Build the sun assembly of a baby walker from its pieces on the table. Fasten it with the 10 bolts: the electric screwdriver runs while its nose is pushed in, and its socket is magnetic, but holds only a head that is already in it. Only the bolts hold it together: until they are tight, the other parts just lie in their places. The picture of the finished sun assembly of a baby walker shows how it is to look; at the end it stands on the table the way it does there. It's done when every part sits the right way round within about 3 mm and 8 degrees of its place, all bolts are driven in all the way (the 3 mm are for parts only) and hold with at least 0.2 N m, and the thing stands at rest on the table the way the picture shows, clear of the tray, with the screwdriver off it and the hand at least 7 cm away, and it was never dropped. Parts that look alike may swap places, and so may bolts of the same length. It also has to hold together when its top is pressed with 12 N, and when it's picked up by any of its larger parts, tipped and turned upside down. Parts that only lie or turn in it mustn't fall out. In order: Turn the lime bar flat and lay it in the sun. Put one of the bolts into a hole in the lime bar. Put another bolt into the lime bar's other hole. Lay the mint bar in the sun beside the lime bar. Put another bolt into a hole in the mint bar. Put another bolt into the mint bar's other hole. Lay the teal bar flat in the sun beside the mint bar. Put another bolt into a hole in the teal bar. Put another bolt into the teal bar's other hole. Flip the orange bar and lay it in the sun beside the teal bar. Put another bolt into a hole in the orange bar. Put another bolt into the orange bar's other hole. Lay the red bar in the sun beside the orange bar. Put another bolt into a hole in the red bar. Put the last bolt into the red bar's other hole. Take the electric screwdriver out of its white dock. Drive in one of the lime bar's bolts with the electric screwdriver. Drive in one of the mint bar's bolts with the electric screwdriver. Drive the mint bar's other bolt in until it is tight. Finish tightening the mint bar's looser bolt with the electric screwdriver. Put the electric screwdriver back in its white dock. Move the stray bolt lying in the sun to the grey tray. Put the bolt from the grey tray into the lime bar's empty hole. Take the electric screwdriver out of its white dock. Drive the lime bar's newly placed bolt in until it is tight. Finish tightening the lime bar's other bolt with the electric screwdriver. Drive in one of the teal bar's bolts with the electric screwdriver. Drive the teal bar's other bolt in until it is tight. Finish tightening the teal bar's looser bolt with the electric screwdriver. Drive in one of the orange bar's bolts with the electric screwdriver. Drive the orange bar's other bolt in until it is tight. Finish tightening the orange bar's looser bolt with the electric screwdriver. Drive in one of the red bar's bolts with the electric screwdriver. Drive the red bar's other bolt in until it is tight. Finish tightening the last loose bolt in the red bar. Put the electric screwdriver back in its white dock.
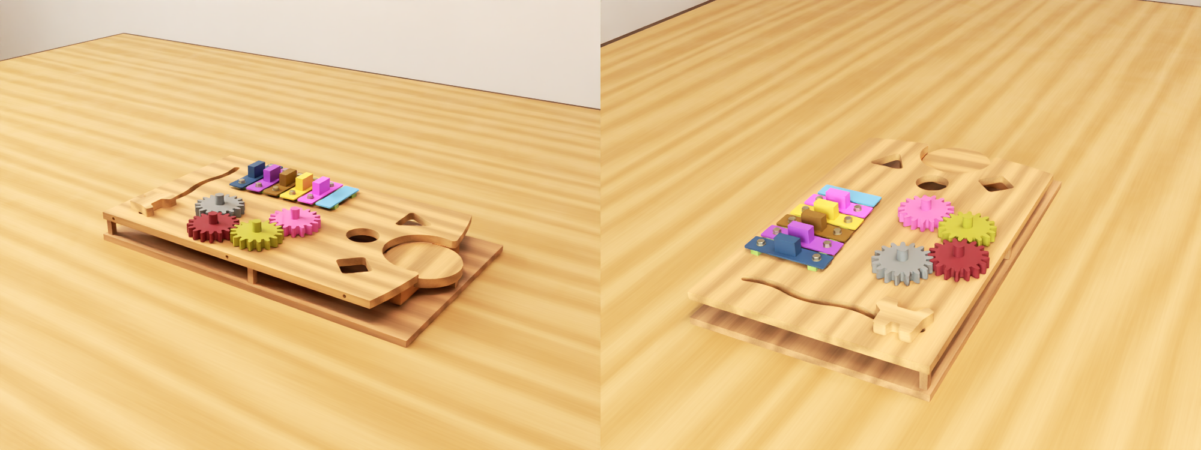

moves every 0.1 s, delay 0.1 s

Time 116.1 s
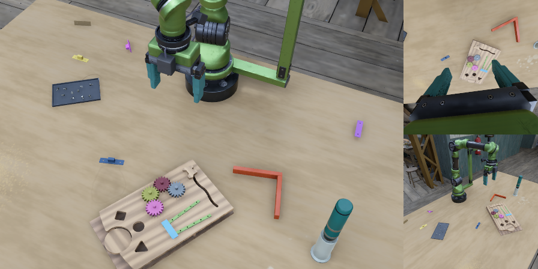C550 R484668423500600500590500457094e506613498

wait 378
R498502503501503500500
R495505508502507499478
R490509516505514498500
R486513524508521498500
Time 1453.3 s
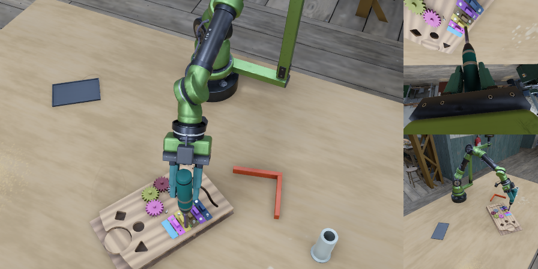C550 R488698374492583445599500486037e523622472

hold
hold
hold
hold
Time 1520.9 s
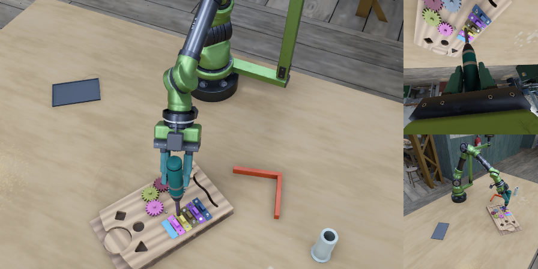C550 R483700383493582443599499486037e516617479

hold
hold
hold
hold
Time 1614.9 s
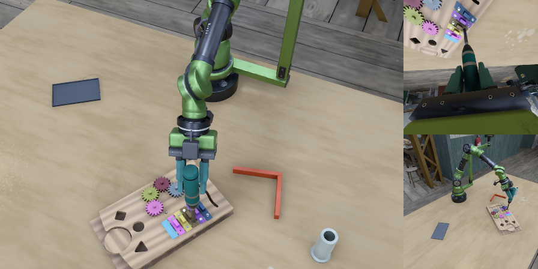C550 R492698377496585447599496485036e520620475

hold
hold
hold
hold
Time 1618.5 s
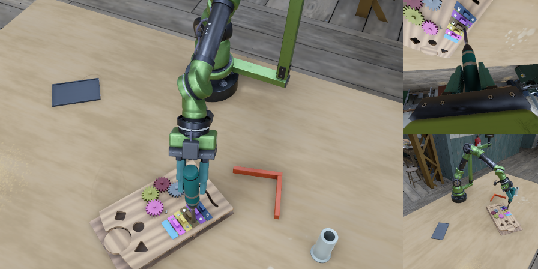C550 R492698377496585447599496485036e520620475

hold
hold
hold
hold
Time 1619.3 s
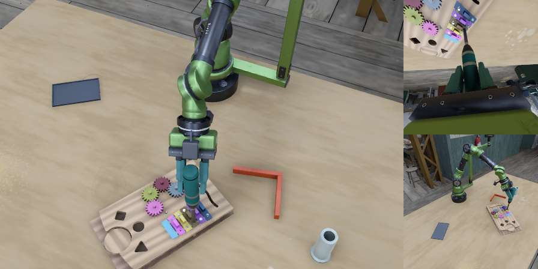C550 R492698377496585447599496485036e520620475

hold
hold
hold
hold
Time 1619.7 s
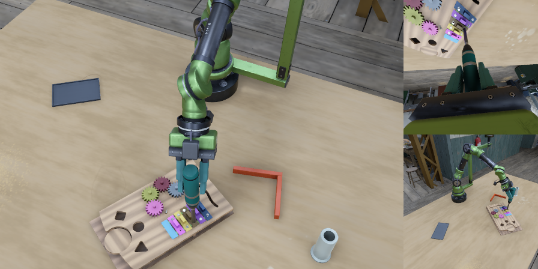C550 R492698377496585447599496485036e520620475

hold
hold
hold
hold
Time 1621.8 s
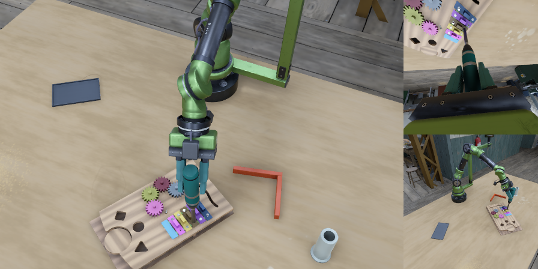C550 R492698377496585447599496485036e520620475

hold
hold
hold
hold
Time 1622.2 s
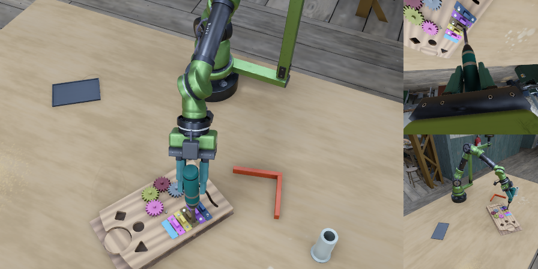C550 R492698377496585447599496485036e520620475

hold
hold
hold
hold
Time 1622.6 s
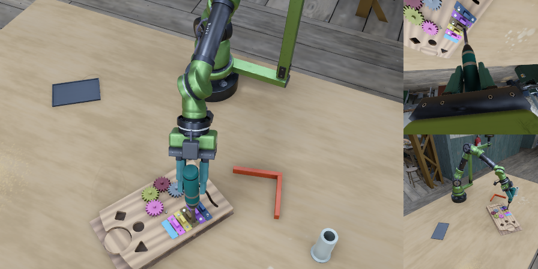C550 R492698377496585447599496485036e520620475

hold
hold
hold
hold
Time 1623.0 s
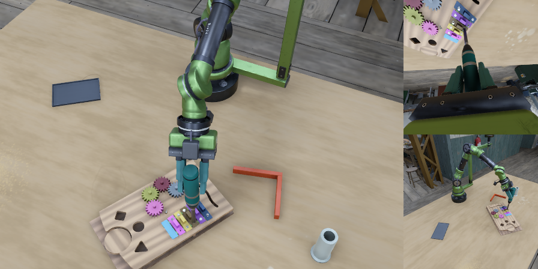C550 R492698377496585447599496485036e520620475

hold
hold
hold
hold
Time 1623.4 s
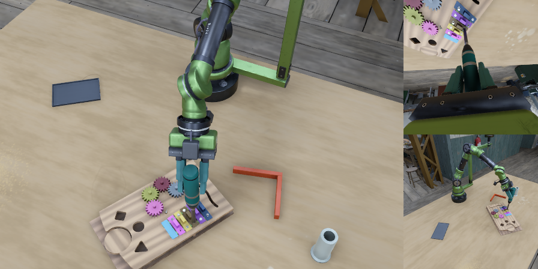C550 R492698377496585447599496485036e520620475

hold
hold
hold
R500500501
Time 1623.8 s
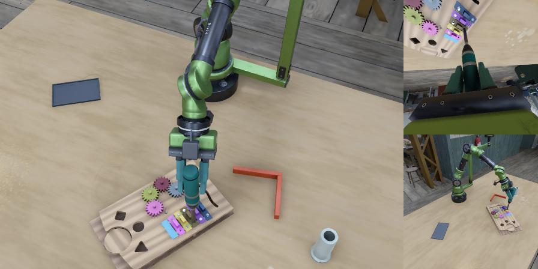C550 R492698377496585447599496485036e520620475

hold
R500500501
R500499501
R500498501
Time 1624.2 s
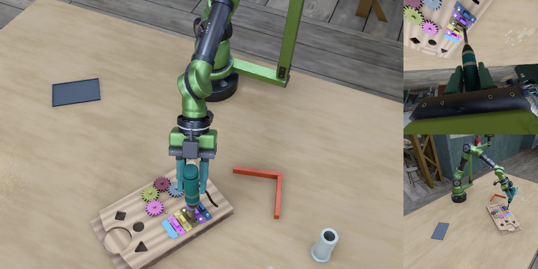C550 R492698377496584446599495485036e520619476

R500497500
R500496500
R500497499
hold
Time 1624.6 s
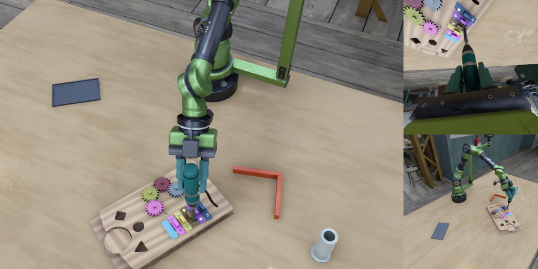C550 R492697378496584447599496485036e520619476

hold
hold
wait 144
R499497501
R498494503
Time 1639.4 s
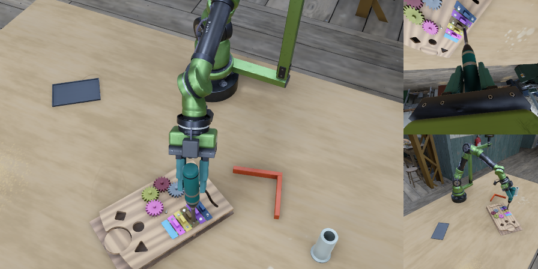C550 R492697377496584446599496485036e520619476

R496494504
R495497505
R495498505
R497498503
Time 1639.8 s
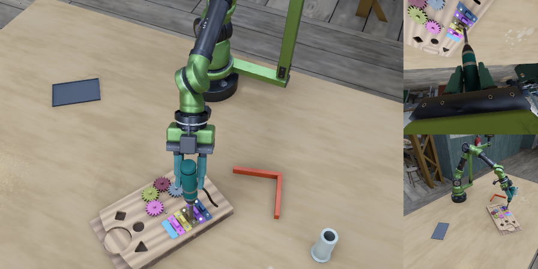C550 R491695379496584446599496486036e519619478

hold
hold
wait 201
R501500499499502500500
R503500497500504500500
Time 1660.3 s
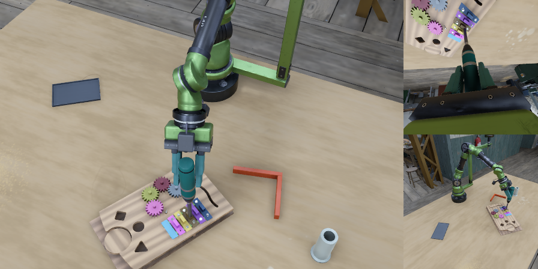C550 R490695380496584446599496485036e519618478

R504501495500506500500
R505501494500507500500e517506494
R503501497500505500500
R501500499499502500500
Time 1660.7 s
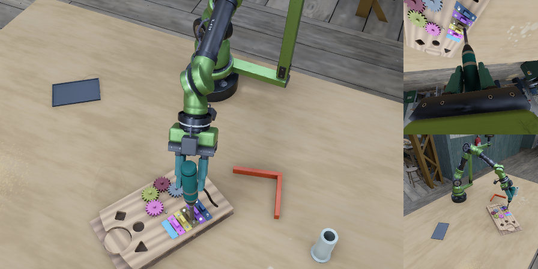C550 R491696378491584447597495477036e523620476

R499500499
R500501499
hold
hold
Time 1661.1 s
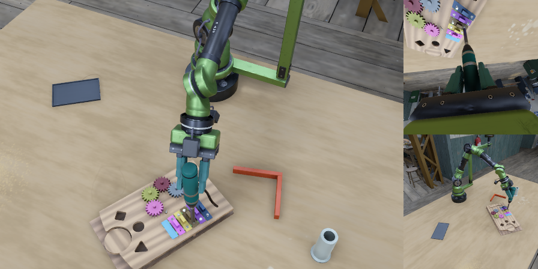C550 R491696377490584447597495475036e524621475

hold
R500499500500501500500
hold
hold
hold
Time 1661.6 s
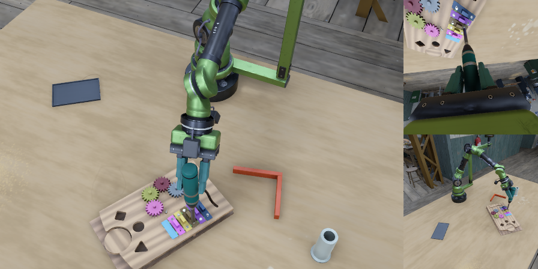C550 R492697377490584447597495474036e525621475

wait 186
R500498501500499500500
R500496500500496500500
R501492500500491500500
R506484498501484500500e482495504
R513476496502478498500
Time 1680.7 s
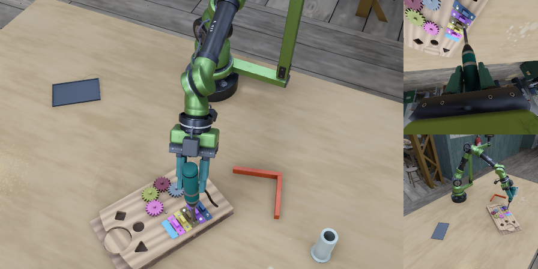C550 R492695377494584447598495481036e522620476

R529478493504474495500
R546485489506472494500
R552490489506472496500
R551490490504474500500
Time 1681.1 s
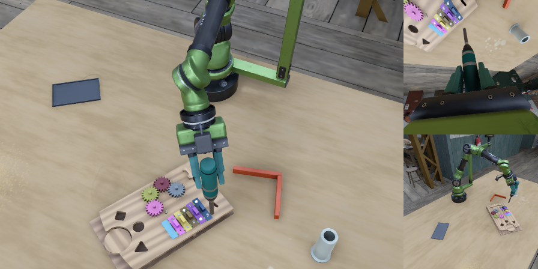C550 R505687374519587455598489519036e517620473

R551491490502476502500
R552492490501477503500
R551490490500477502500
R551488490499476500500
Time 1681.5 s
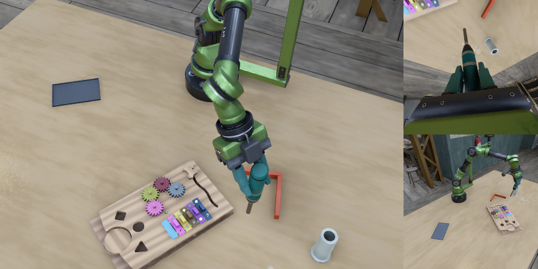C550 R528683369531590469583490554036e520626464

R551487490498476499500
R551487490496477498500
R552493489494479496500
R550501487493481495500
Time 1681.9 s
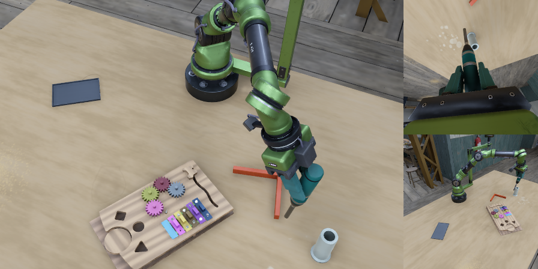C550 R551678364541589480558491581036e523635453

R539515490494486495500
R525528494495491496500
R512537497497495498500
R503541499
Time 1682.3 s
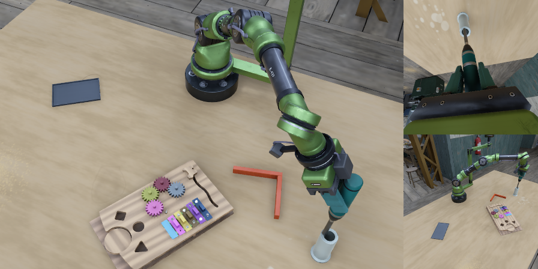C550 R568684360551584483538496592036e527644447

R500536500
R499529501
R499520501
R500513501
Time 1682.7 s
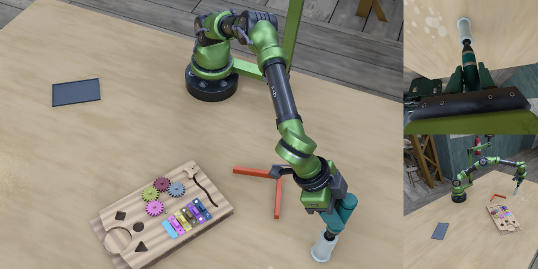C550 R569701360551584483536497593036e529645447

R501508500
R500505500
hold
hold
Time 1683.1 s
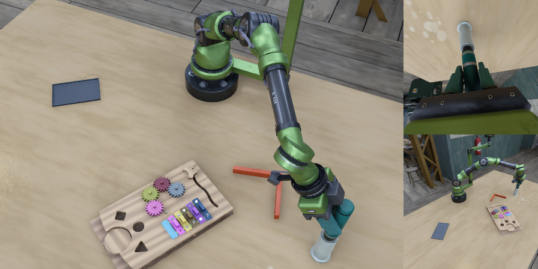C550 R569705360551584483537497593036e530646446

R500499500
hold
hold
hold
hold
hold
hold
hold
R500499500500500499500
hold
hold
R500499500
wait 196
R500500500500500500524
hold
hold
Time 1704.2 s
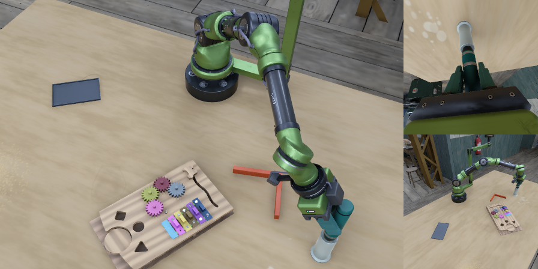C550 R569706360552584483537496593036e530646446

hold
hold
hold
hold
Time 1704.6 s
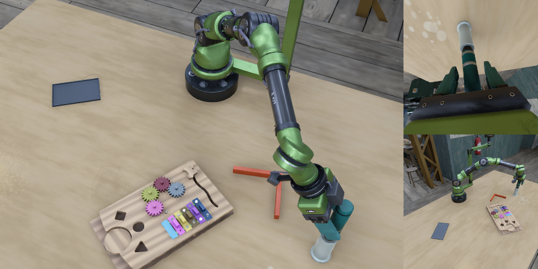C550 R569706360552584483537496593060e530646446

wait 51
R500499500
R497494501
R492487502
R484477505
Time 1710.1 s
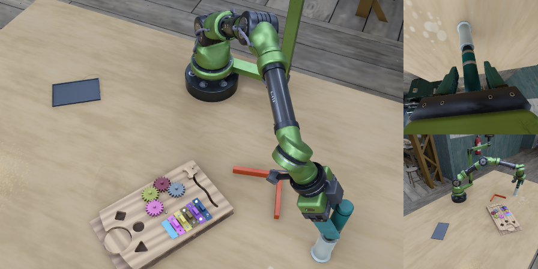C550 R568704360552584483537496593060e529645447

R477469508
R468477509501499501500
R461493510503497501460
R455507512503496501460
